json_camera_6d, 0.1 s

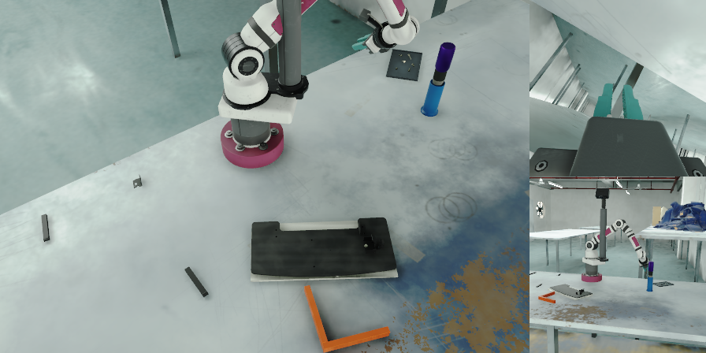R 284 -400 1320, -26 -15 95, -67 74 -7, 13. Camera 857, -6 -65 -76
{"arm": {"position": [0.284, -0.400, 1.320], "rotation": [0.697, 0.653, 0.295, -0.666, 0.743, -0.071], "gripper": 0.013}}

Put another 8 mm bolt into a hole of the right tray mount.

{"arm": {"position": [0.303, -0.406, 1.322], "rotation": [0.466, 0.821, 0.330, -0.873, 0.487, 0.021], "gripper": 0.013}}
